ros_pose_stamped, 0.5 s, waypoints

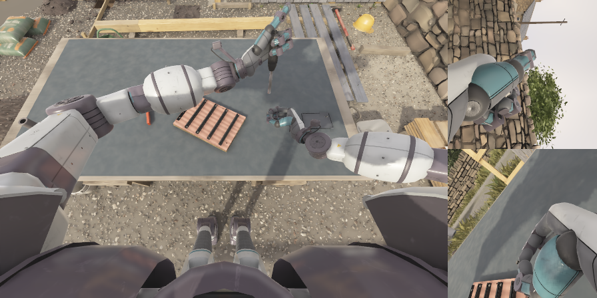R 543 -190 117, 33 91 -25, 87 -40 -29, 0, tips 24 49 133, 28 65 135, 9 55 82. L 576 -205 434, -44 -71 55, -82 56 7, 0, tips 84 -118 98, 32 -44 81, 7 -42 72. Base. Head 0 68. Camera 129 0 726, 38 0 -93, 0 -100 0
right_pose: {position: {x: 0.5427, y: -0.1903, z: 0.1167}, orientation: {x: -0.709, y: -0.348, z: -0.444, w: 0.423}}
right_gripper: {position: 0.0000}
right_thumb: {thumb_x: 0.0243, thumb_y: 0.0494, thumb_z: 0.1328}
right_index: {index_x: 0.0278, index_y: 0.0649, index_z: 0.1352}
right_middle: {middle_x: 0.0090, middle_y: 0.0546, middle_z: 0.0822}
left_pose: {position: {x: 0.5759, y: -0.2053, z: 0.4339}, orientation: {x: 0.247, y: -0.405, z: 0.397, w: 0.785}}
left_gripper: {position: 0.0000}
left_thumb: {thumb_x: 0.0844, thumb_y: -0.1178, thumb_z: 0.0978}
left_index: {index_x: 0.0317, index_y: -0.0442, index_z: 0.0813}
left_middle: {middle_x: 0.0066, middle_y: -0.0416, middle_z: 0.0722}
base: {forward: 0.0000, left: 0.0000, turn_left: 0.000}
head: {pan: 0.002, tilt: 1.185}

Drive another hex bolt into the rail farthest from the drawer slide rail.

right_pose: {position: {x: 0.5428, y: -0.1903, z: 0.1164}, orientation: {x: -0.709, y: -0.348, z: -0.444, w: 0.423}}
right_thumb: {thumb_x: 0.0245, thumb_y: 0.0526, thumb_z: 0.1306}
right_index: {index_x: 0.0278, index_y: 0.0633, index_z: 0.1348}
right_middle: {middle_x: 0.0090, middle_y: 0.0538, middle_z: 0.0824}
left_pose: {position: {x: 0.5376, y: -0.2083, z: 0.3630}, orientation: {x: 0.193, y: -0.438, z: 0.356, w: 0.803}}
left_thumb: {thumb_x: 0.0834, thumb_y: -0.1181, thumb_z: 0.0982}
left_index: {index_x: 0.0317, index_y: -0.0462, index_z: 0.0763}
left_middle: {middle_x: 0.0071, middle_y: -0.0457, middle_z: 0.0697}
base: {forward: 0.0000, left: 0.0002, turn_left: 0.000}
